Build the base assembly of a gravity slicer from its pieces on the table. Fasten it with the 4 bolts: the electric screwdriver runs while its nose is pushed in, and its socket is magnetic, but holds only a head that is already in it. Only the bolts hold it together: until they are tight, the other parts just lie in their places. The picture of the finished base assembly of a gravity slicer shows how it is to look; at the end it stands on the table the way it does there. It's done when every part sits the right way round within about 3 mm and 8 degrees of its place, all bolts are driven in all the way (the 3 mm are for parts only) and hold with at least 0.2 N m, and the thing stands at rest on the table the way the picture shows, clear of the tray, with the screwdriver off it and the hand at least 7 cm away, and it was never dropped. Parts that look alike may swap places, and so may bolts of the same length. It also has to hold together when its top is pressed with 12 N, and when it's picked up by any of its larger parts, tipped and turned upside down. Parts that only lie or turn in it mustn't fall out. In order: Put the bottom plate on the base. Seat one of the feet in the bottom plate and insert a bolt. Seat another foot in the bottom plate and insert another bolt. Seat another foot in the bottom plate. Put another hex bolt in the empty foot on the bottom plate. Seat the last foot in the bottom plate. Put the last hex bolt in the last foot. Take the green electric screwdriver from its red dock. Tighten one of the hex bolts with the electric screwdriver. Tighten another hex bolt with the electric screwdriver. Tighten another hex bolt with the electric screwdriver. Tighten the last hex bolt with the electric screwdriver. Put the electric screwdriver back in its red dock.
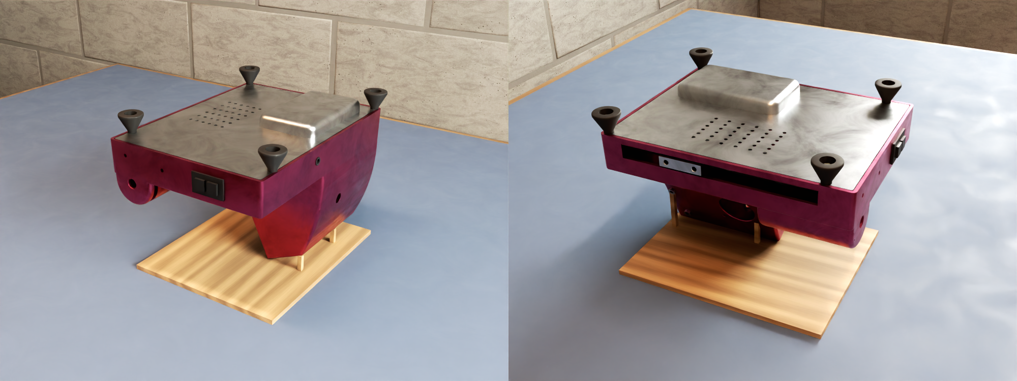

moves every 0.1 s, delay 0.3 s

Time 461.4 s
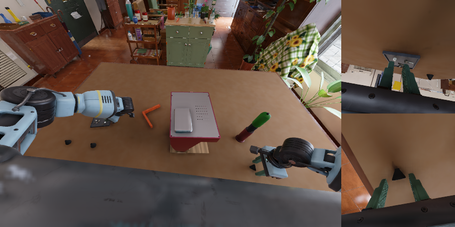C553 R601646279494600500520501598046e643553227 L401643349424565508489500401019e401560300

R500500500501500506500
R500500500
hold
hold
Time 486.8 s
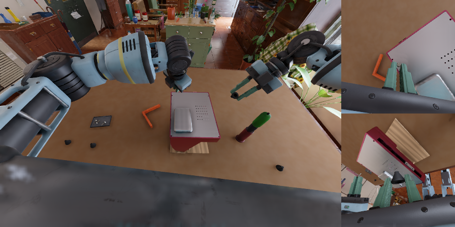C553 R563580334440580493565544438028e627539265 L509586351506591541566527430008e430544310

R481509528482520502500 L540486501500495487500
R484512526482519501500 L537489500500496488500e521499498
R486517522484516501500 L531494501501497490500
R488520517487513501500 L526498502501497492500
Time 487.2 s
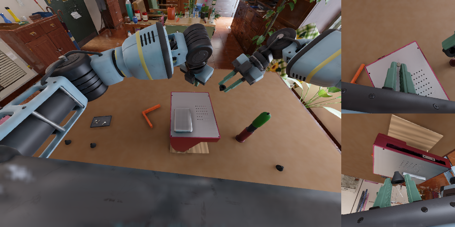C553 R554581347435575490540523412028e615539278 L529579352522588543577512437008e442543310

R492523512492509501500 L518502503500498494500
R495524509495505500500 L513504502
R498521505498502500500 L507504502500500499500
R498517502 L504504501
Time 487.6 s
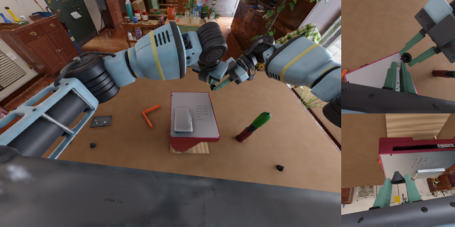C553 R549589356432572488519502402028e603543286 L542576352531584544581501441008e451544309

R500512501 L501502501
R499507500
R500503500
hold
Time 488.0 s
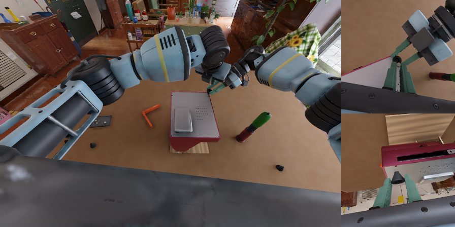C553 R548597358431571488517500401028e598548288 L545578353532584544581500441008e454545308

hold
hold
hold
R500500500
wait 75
R501501500
R501502499
R502503499
hold
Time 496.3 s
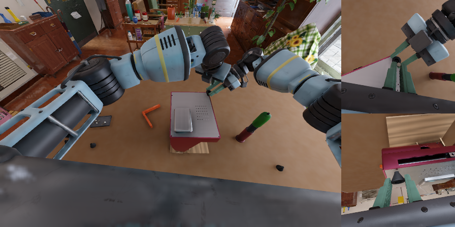C553 R548598358431572488517500401028e598549288 L545578353532584544581500441008e454545308

R501501500
R501501500
hold
hold
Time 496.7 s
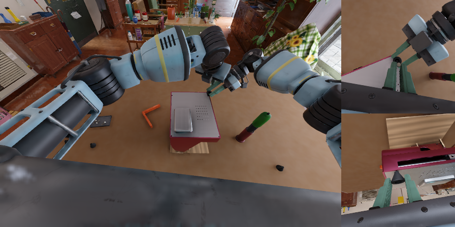C553 R548599357431572488517500401028e598549288 L545578353532584544581500441008e454545308

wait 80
R500500499499500500500
hold
hold
R499500500500500501500
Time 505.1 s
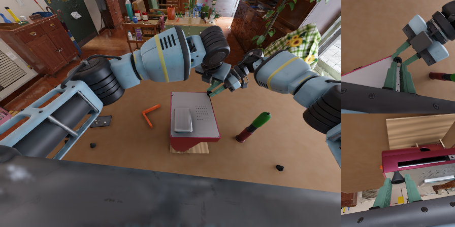C553 R549600357431572488517500401028e598550288 L545578353532584544581500441008e454545308

hold
R500500500
hold
hold
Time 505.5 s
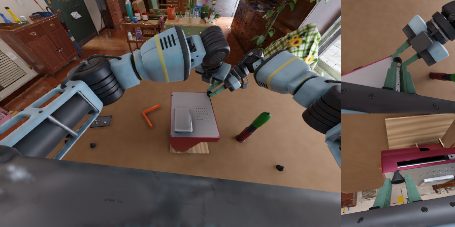C553 R548600357431571488517499401028e598550288 L545578353532584544581500441008e454545308

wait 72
R500500500500501499500
hold
R500500500501501499500
hold
hold
hold
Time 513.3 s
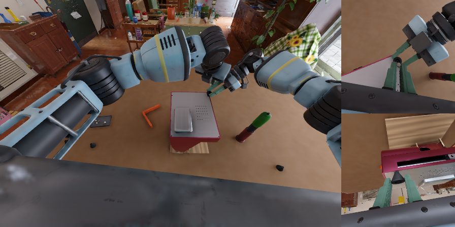C553 R548599357431571488516499401028e598550288 L545578353532584544581500441008e454545308

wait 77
R500500500500500500514
hold
hold
hold
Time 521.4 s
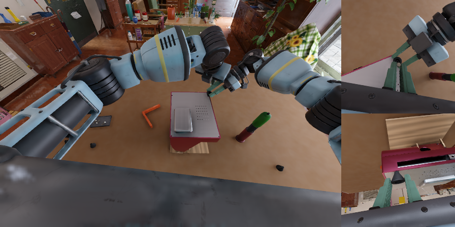C553 R548600357431572489515500401028e599549288 L545578353532584544581500441008e454545308

L500501500
R501499500 L500502500
R503497501 L501504501
R506494501 L502507502
R508491501 L503511503
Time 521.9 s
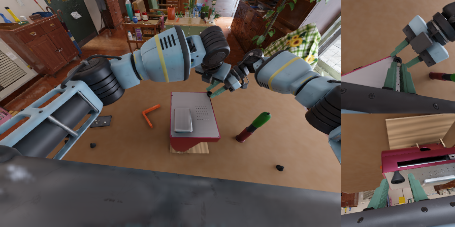C553 R548600357431572489515500401042e599549288 L545578353532584544581500441008e454545308

R511489502 L504514503
R512489502 L504516503
R511490501 L504517504
R509491501 L504516505
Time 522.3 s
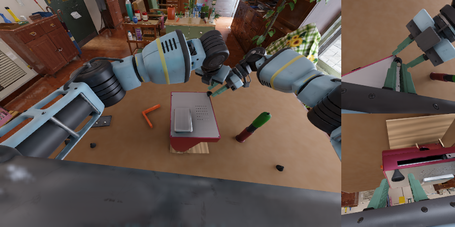C553 R551597357431572489515500401042e600548288 L545581354532584544581500441008e455547308

R506493501 L504514504
R503496501 L503511503
L502508501
L501504501
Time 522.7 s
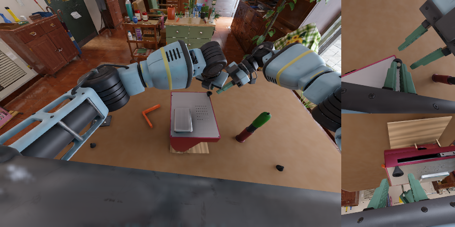C553 R555593358431572489515500401042e600546287 L547588355532584544581500441008e457550307

L500502501
hold
R500500500
hold
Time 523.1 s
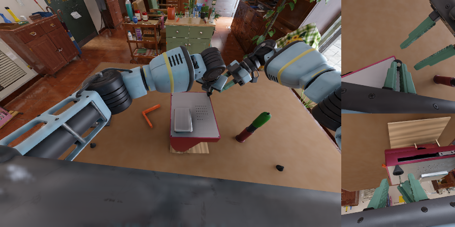C553 R556592358431572489515500401042e600546288 L548592356532584544581500441008e458552306

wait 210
L500502500
L501504500
L501505500e500499499
L501505500
L500504501
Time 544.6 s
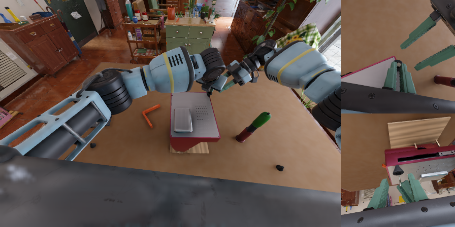C553 R556592358431572489515500401042e600546288 L548592356532584544581500441008e458552306

L499505500
L500504500
L500505500
L500504500
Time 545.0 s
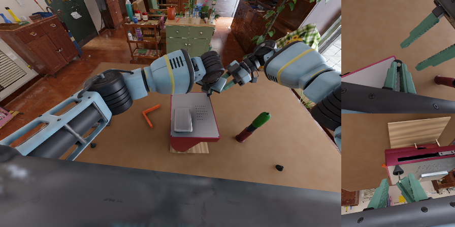C553 R556592359431572489515500401042e599546288 L549594357532584544581500441008e458553306

L500503500
hold
L500501500
hold
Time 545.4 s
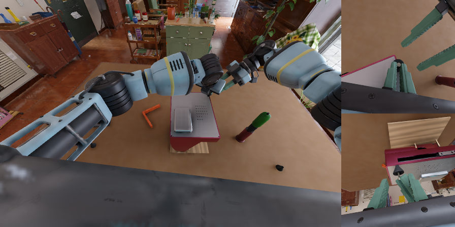C553 R556592359431572489515500401042e600546288 L549596357532584544581500441008e458554306

hold
hold
hold
hold
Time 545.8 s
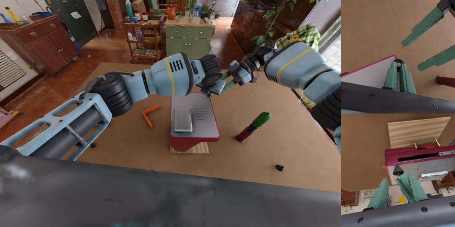C553 R556592359431572489515500401042e600546288 L549597357532584544581500441008e458554306

hold
hold
hold
hold
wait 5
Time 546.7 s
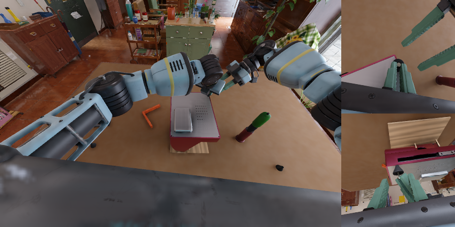C553 R556592359431572489515500401042e600546288 L549597357532584544581500441008e458554306

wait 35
L500500501
hold
hold
L500500500
hold
hold
hold
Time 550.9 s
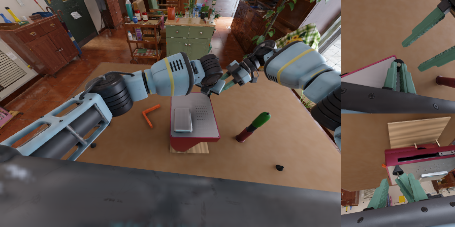C553 R556592359431572489515500401042e600546288 L548597357532584544581500441008e458554306

hold
hold
hold
hold
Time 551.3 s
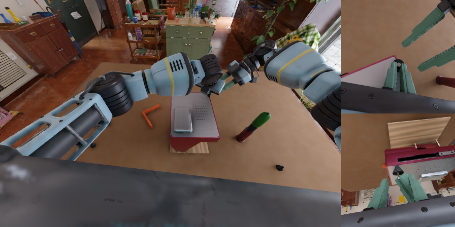C553 R556592359431572489515500401042e600546288 L549597357532584544581500441008e458554306

hold
hold
hold
hold
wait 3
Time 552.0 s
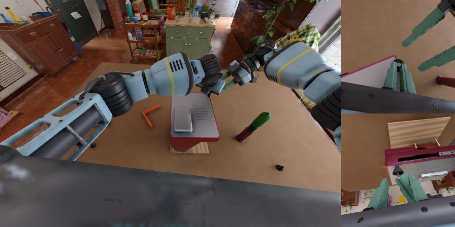C553 R556592359431572489515500401042e600546288 L548597357532584544581500441008e458554306

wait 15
L500500500500500500507
hold
hold
hold
hold
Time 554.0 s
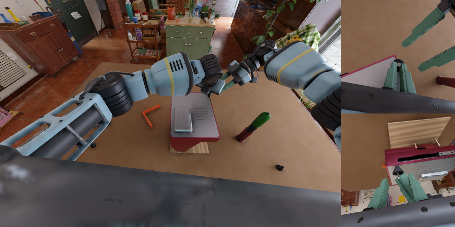C553 R556592359431572489515500401042e600546288 L548597357532584544581500441008e458554306

L500499500
L500497500
L499493499
L499490498
L498487498
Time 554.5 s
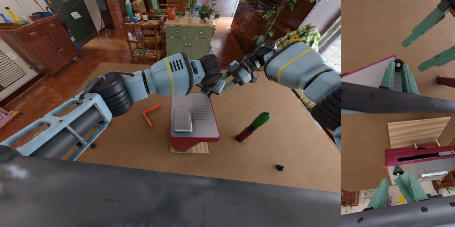C553 R556592359431572489515500401042e600546288 L548597357532584544581500441015e458554306

L498487497
L498489497
L499492498
L499495499
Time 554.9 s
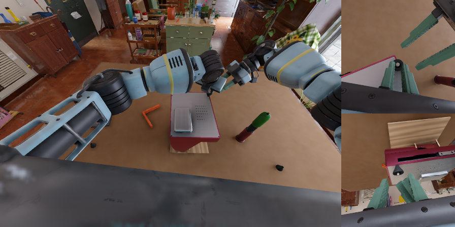C553 R556592359431572489515500401042e600546288 L548593356532584544581500441015e458552307

hold
hold
hold
hold
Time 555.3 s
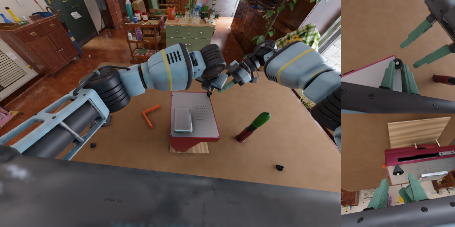C553 R556592359431572489515500401042e600546288 L547589356532584544581500441015e457551307

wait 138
R498502499
R495505499
R491509499
R488512498
R489512498
R492510499
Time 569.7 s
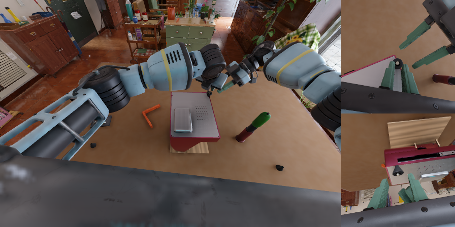C553 R555593358431572489515500401042e600546288 L547589356532584544581500441015e457551307

R492508499
R493507499
R495505499
R497503499
